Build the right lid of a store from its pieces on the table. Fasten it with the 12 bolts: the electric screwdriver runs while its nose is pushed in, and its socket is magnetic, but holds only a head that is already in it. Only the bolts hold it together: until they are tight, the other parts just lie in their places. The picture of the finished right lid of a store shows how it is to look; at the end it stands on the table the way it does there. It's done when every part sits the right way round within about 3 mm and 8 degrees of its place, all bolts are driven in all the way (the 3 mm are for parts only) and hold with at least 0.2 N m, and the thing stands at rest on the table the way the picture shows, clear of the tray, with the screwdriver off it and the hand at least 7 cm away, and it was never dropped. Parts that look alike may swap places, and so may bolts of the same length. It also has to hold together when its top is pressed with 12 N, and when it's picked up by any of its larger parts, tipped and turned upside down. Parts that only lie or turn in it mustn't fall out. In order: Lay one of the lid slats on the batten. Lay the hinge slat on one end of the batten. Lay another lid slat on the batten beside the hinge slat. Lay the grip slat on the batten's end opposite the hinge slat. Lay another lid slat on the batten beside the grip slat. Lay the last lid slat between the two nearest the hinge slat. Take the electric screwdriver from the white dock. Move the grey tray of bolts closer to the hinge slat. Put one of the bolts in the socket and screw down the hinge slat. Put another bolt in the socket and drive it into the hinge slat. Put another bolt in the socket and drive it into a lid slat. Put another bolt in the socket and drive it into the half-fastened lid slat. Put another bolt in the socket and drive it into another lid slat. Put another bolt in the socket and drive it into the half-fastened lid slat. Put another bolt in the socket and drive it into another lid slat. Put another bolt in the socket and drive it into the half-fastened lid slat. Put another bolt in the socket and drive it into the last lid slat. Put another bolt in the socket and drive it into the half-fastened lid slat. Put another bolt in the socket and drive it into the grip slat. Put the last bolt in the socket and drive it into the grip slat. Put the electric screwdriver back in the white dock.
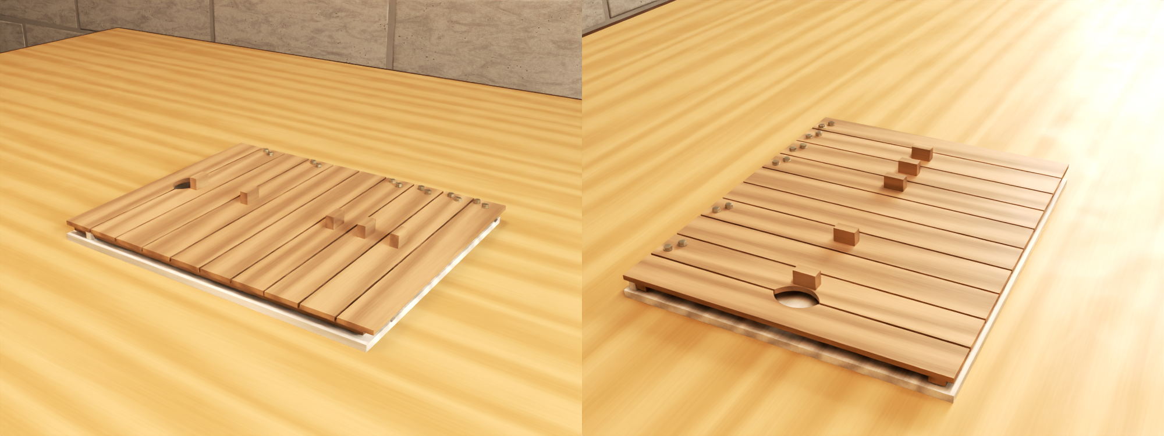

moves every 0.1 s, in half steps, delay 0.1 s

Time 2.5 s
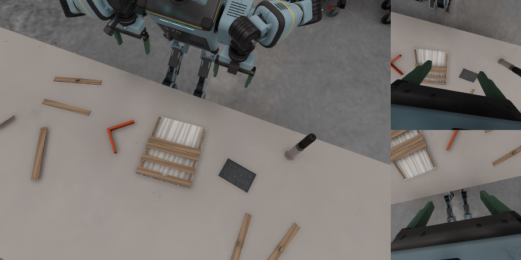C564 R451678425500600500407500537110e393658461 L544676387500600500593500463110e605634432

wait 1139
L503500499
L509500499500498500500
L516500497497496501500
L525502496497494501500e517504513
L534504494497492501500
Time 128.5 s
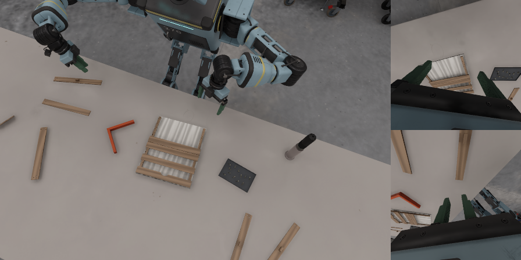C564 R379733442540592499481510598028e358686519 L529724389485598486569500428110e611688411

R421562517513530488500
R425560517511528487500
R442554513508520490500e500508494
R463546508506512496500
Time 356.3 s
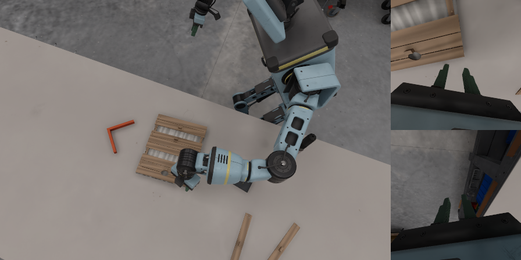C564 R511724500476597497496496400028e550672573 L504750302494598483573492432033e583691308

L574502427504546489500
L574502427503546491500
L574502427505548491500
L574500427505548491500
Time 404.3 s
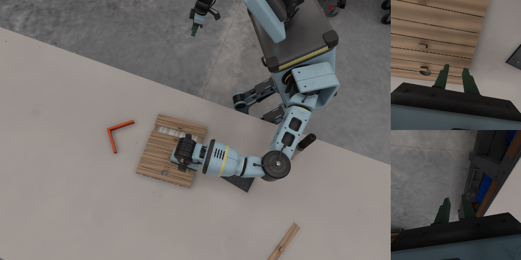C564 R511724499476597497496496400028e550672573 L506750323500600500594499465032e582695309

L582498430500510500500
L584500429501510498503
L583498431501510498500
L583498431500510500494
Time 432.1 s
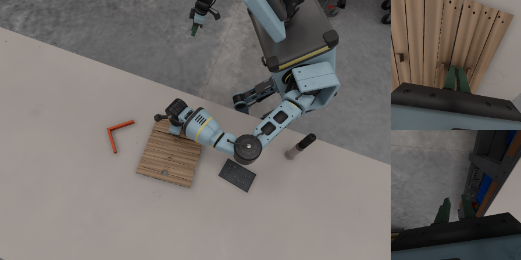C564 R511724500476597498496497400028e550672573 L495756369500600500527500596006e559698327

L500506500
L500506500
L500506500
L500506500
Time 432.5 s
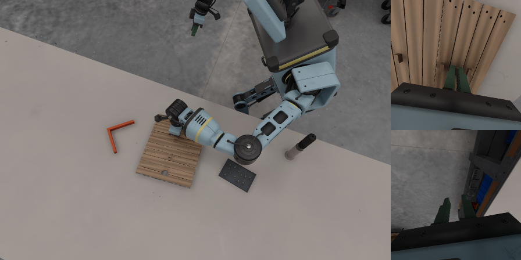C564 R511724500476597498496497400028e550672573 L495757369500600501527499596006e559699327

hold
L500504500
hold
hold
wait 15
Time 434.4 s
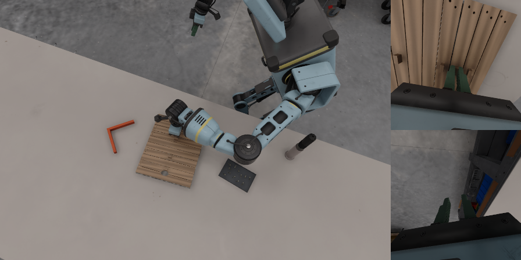C564 R511724500476597498496496400028e550672573 L494758369500600500527500596006e559699327

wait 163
L500504500500500500517
hold
hold
hold
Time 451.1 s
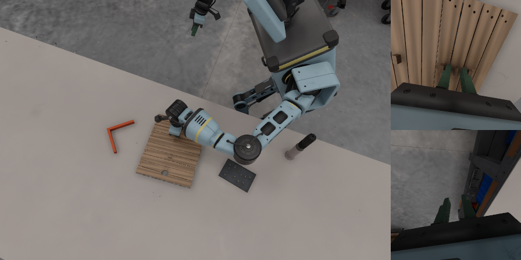C564 R511724500476597498496497400028e550672573 L495758369500600500527500596023e559699327

L500496500
L500486500
L502472501
L506454500
L513438499499498502500
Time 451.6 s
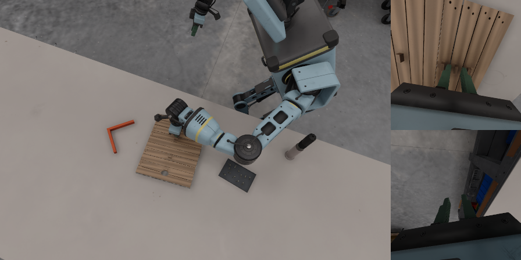C564 R511724500476597498496497400028e550672573 L495755369500600500527500596023e559698326

L529426496498498506500e521462474
L545420493499498508500
L551414494498496510500
L553412494498496510500
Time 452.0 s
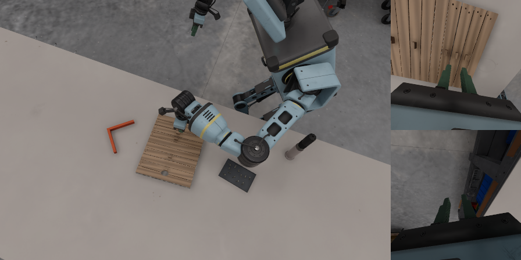C564 R510724500476597497496496400028e550672573 L501740368496600500526502597023e564691321

L555412495499496508500
L556412493499496508500
L555412495498496510500e534460478
L553412496498496510500
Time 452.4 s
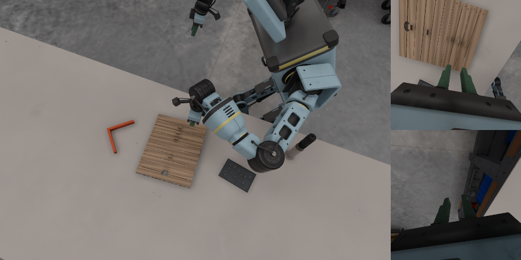C564 R511724500476597497496496400028e550672574 L512721367488599498523505597023e572684315

L553410494499496508500
L551414494497498507500
L547422494497498507500e528458489
Re498506499 L540436496500498506500e531454492
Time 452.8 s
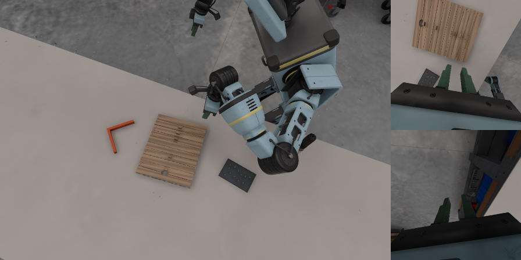C564 R511724500476597497496496400028e550671573 L524702366480598496520508598023e578676311

L527458497500498504500
L515478499499498502500
L504488500
hold
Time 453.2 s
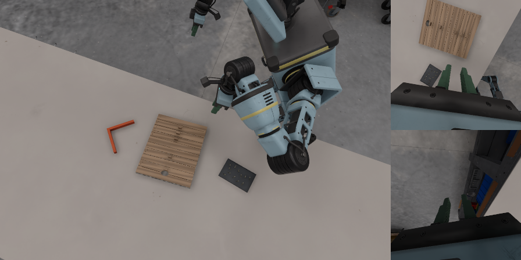C564 R511724500476597498496497400028e550672574 L530692366476597495518509598023e583670310

L500500500
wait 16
B500500501
B500500507
B500500516
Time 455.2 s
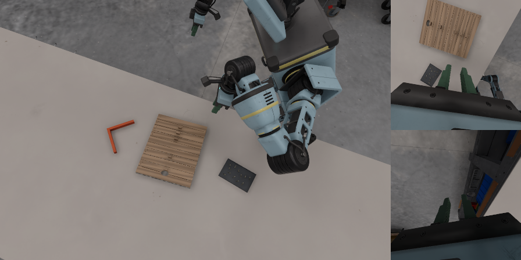C564 R510724499476597498496497400028e550672573 L530692366477597495518509598023e583670310

B500500525
B500500534
B500500542
B500500550
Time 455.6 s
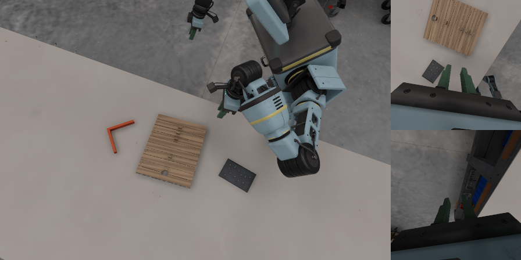C564 R507724491476597496503496400028e541672568 L536692359477597493511510599023e593670307

B500500557
B500500564
B500500570
B500500574
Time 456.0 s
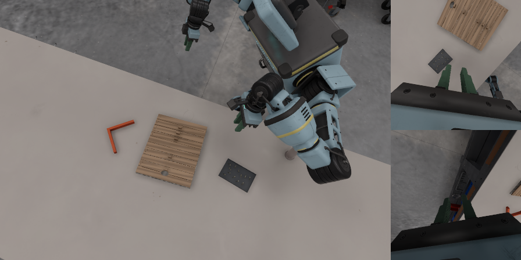C564 R502724470477597492520497402028e523672551 L553692345478597489494509599023e617670303

B500500577
B500500580
B500500582
B500500582
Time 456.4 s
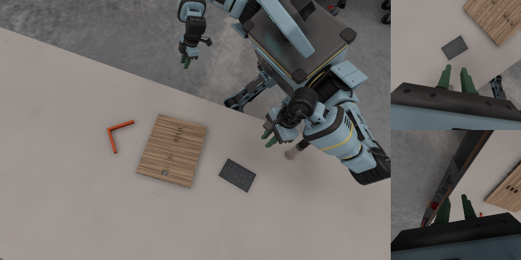C564 R500724441480597487542497409028e502672524 L579692330481597485471509595023e651670304

B500500581
B500500579
B500500577
B500500572
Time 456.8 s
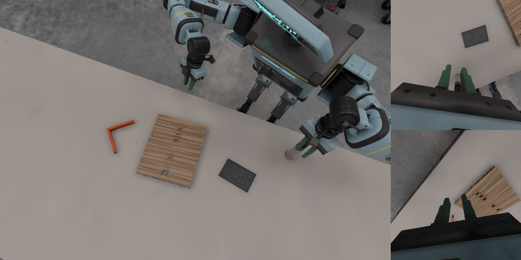C564 R506724410483597482563497422028e487672491 L609692322486597481449509586023e685670314

B500500568
B500500562
B500500555
B500500548
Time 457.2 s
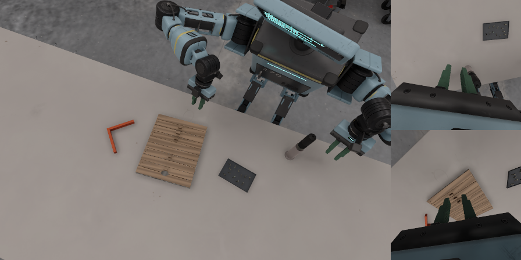C564 R517724385487597479577497437028e481672461 L636692320490597478432509573023e712670329

B500500540
B500500532
B500500522
B500500513
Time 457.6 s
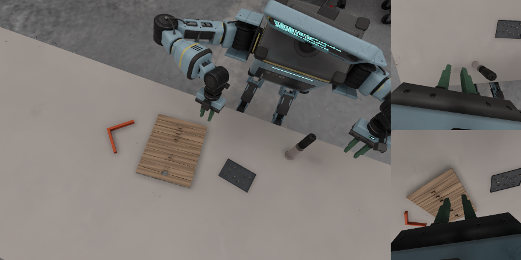C564 R526724372490597478585497447028e481672443 L652692322493597477424509564023e726670340

hold
hold
hold
hold
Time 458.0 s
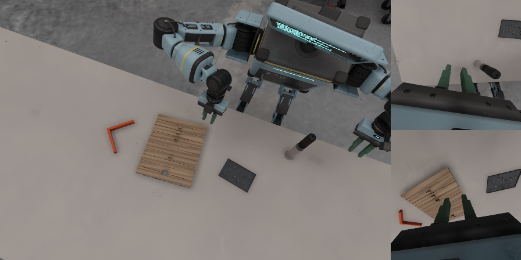C564 R527724369491597478586497449028e481672439 L655692323493597477422509562023e728670342

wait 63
R503500499500500500505
R510498497503500499500
R520494492503502497500
R540490485508502495500
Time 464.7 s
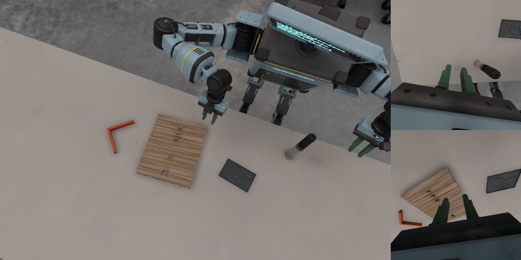C564 R528724369491597478586497449033e481672438 L654692323493597477422510562023e728670342

R560486477512502490505
R577482471515504488500
R589478467518504487504e541468408
R594476465518504485500
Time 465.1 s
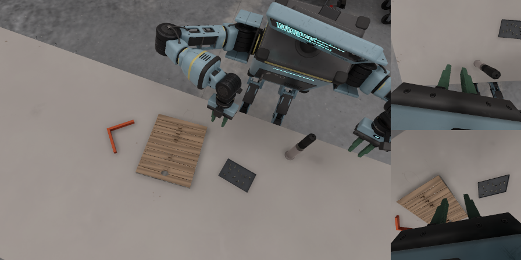C564 R540721365497599486584495447038e486668425 L654692323493597477422510562023e728670342

R594476465518504485505
R592476466520506486500
R592474466518506485503
R594476467518504485500e563486429
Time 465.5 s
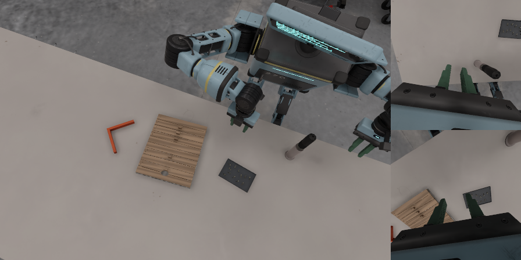C564 R560716358506600501582495443047e497663406 L654692323493597477422510562023e728670342

R593478468518504485504
R592476466518504485500
R592474466520504486500
R592476466520504486500
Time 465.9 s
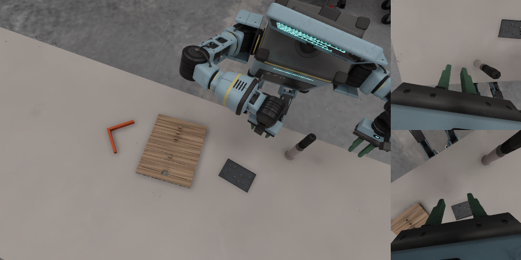C564 R581710351517597515580495440054e512661391 L655692323493597477422510562023e728670342

R594476467519506488505
R592476466519506488500
R592476464520504486500
R590476465518504487500
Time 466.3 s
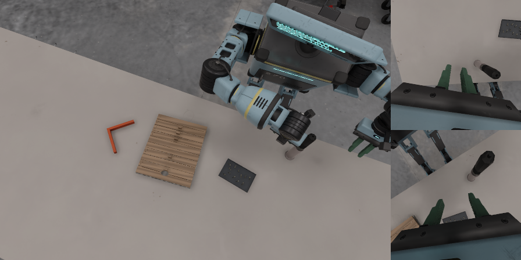C564 R601705343526592529577498436059e530663379 L654692323493597477422510562023e728670342

R583478471517504489503
R568492483514504490500
R551508494509502493500
R531516503
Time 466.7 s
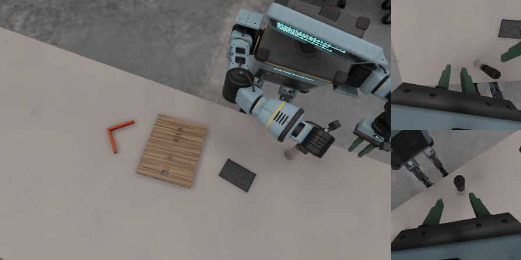C564 R619701338534585540575501434062e549666373 L655692323493597477422510562023e728670342

R514518507
R504512506
hold
hold
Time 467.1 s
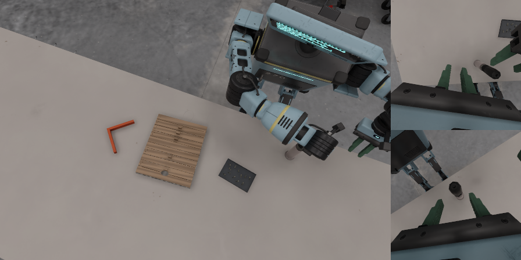C564 R623704339536584541575501434062e551668372 L654692323493597477422510562023e728670342

hold
R500500500
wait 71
R500502500
R503506503
R506514507500502500500
R511526511
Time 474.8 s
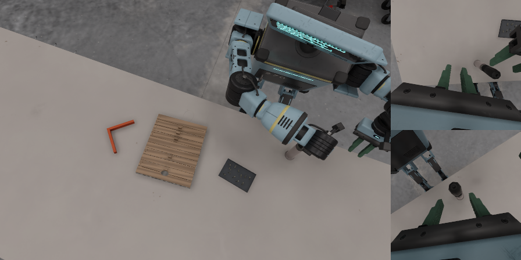C564 R624705339536584541575500434062e551668372 L654692323493597477422509562023e728670342

R516534514500504500500
R518538520
R518538520501504498500
R518538520
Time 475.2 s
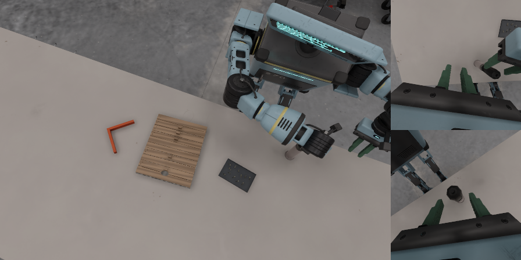C564 R627712343537584540573501432062e549671371 L654692323493597477422509562023e728670342

R517538517500504500500
R517538517
R515536516500502500500
R512526513500502500500e498506499
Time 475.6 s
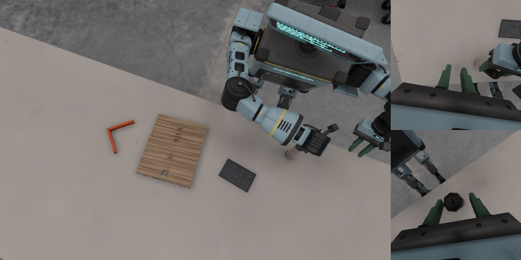C564 R631721346538584539572500430062e548675371 L655692323493597477422509562023e728670342

R508516507500502500500 Le500498500
hold
R502500501500500500460
R499506502500500500460
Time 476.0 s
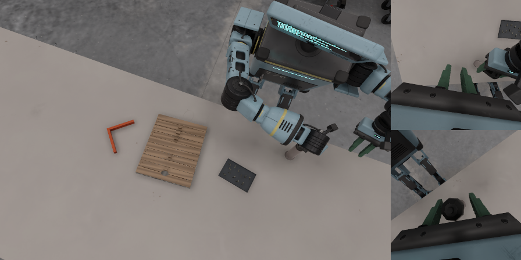C564 R632723348538584539571500430061e548674371 L654691323493597477422510562023e728669342

R500500500500500500460
R500498500500500500460
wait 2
R500496500
R500486500
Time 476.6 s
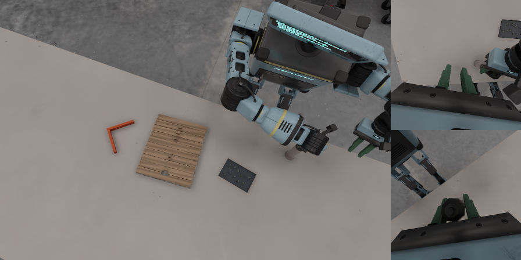C564 R632724348538584539571501430035e548675371 L654692323493597477422509562023e728670342

R500472500
R500452500
R500434500
R500428500
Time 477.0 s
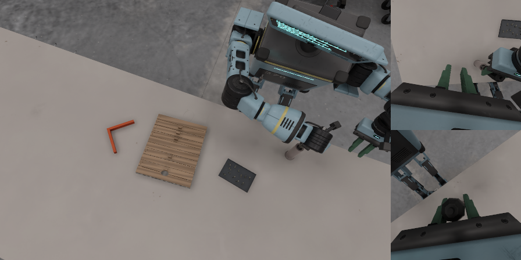C564 R632717348538584539571500430035e548672371 L654692323493597477422509562023e728670342

R500430500
R497430501500498500500
R490432503500492500500
R471446510500474500500
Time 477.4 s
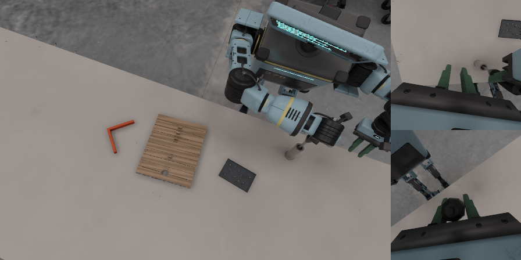C564 R632701348538584539572501430035e550664373 L654692323493597477422509562023e728670342

R449460517501454498500
R430482521500440500500
R421500522500432500500
R419508523500430500500e490492505
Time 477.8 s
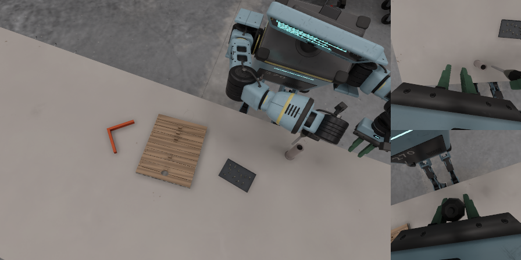C564 R620695352522584550592500460035e550662373 L654692323493597477422509562023e728670342

R417508522500430500500e489468513
R416508520499430502500e489452519
R416508518499430502500e487448523
R419506517500430500500e486444527
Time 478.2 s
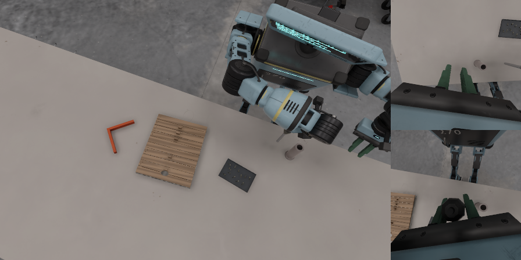C564 R602697356494584554599500511035e547657376 L654692323493597477422509562023e728670342

R417508516502430501500e481448527
R418506514499430502500e478452530
R419504512500430500500e467462531
R420506513500430500500
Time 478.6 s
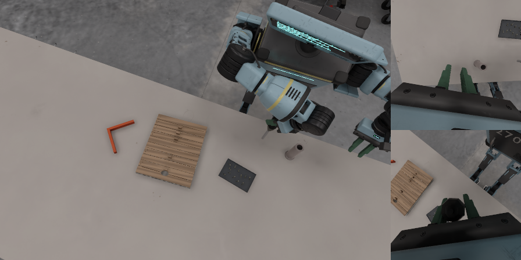C564 R584699359467584544581500559035e543646381 L654692323493597477422509562023e728670342

R423504512500430500500
R425506513500430500500e443490532
R427504511500432500500e448472547
R428506510500432500500
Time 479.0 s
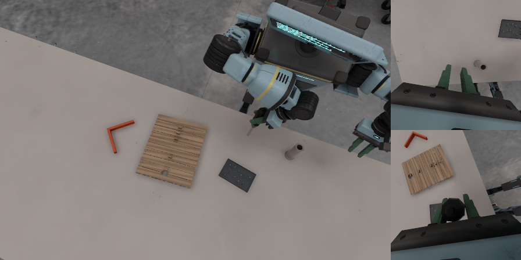C564 R568700362450584522540500592035e531643388 L654692323493597477422509562023e728670342

R428506510500432500500e430494551
R429506508500432500500
R431506508500430500500
R433508509502430501500
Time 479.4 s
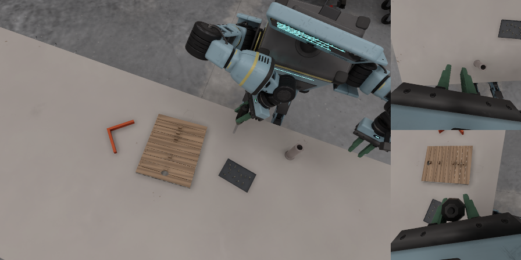C564 R552702363446584494489501599035e516641399 L654692323493597477422509562023e728670342

R433506509502432501500
R434506512500432500500
R433506513500432500500
R438506513500434500500
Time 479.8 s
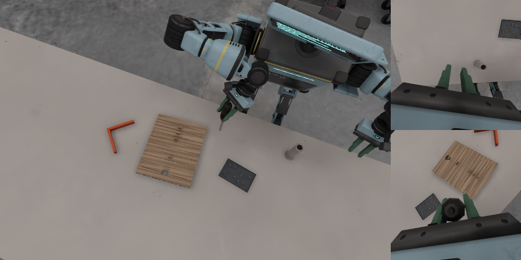C564 R537704365456584467441500581035e496649416 L654692323493597477422509562023e728670342

R446506512500440500500e439578612
R460504509500456500500
R474502505501474503500
R490500503501488503500
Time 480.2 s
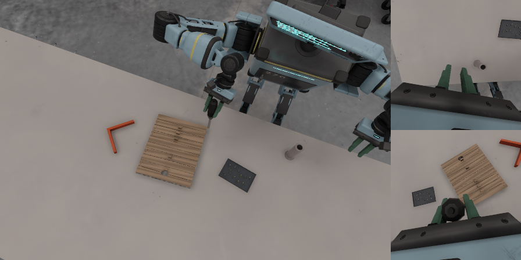C564 R526705367471584453415501553035e483664440 L654692323493597477422510562023e728670342

R499498502500496500500
hold
R500498500
hold
hold
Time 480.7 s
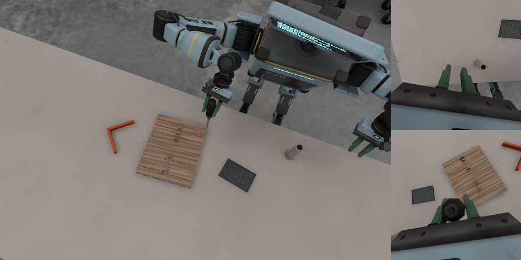C564 R526705367472583452413500550035e482666443 L654692323493597477422509562023e728670342

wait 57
B499498500
B498495500
B497490501
B495485502
